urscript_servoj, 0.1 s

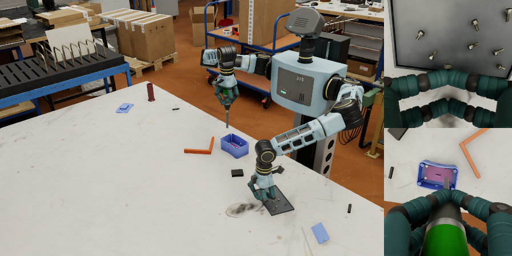R joints 102 40 -73 106 -74 110 -30, 417 -133 262, 0 0 -100, 17 -99 0, 0, tips 21 -3 125, 19 8 128, -19 9 128, -19 -13 130. L joints 102 33 -124 75 -73 65 111, 566 222 20, 3 -1 -100, 25 97 0, 0, tips 19 4 108, 19 -5 108, -19 -5 109, -19 5 109. Torso joints 588. Base. Camera 1330 863 929, -50 -70 -51, -79 61 -6
servoj([1.7771, 0.6906, -1.2788, 1.8488, -1.2967, 1.9254, -0.5152]) # right
rq_move(255) # right
set_thumb([0.021, -0.003, 0.125]) # right
set_index([0.019, 0.008, 0.128]) # right
set_middle([-0.019, 0.009, 0.128]) # right
set_ring([-0.019, -0.013, 0.130]) # right
servoj([1.7841, 0.5760, -2.1617, 1.3111, -1.2658, 1.1412, 1.9428]) # left
rq_move(255) # left
set_thumb([0.019, 0.004, 0.108]) # left
set_index([0.019, -0.005, 0.108]) # left
set_middle([-0.019, -0.005, 0.109]) # left
set_ring([-0.019, 0.005, 0.109]) # left
set_torso([0.588])
set_base([0.000, 0.000, 0.0000])

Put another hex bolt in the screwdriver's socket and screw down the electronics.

servoj([1.7788, 0.6898, -1.2778, 1.8484, -1.2957, 1.9267, -0.5140]) # right
set_thumb([0.018, 0.008, 0.118]) # right
set_index([0.019, -0.020, 0.108]) # right
set_middle([-0.019, -0.020, 0.108]) # right
set_ring([-0.019, 0.021, 0.107]) # right
servoj([1.7892, 0.6076, -2.1343, 1.3614, -1.2984, 1.1417, 1.6465]) # left
set_thumb([0.019, 0.000, 0.104]) # left
set_index([0.019, 0.002, 0.103]) # left
set_middle([-0.019, 0.004, 0.102]) # left
set_ring([-0.019, -0.003, 0.102]) # left
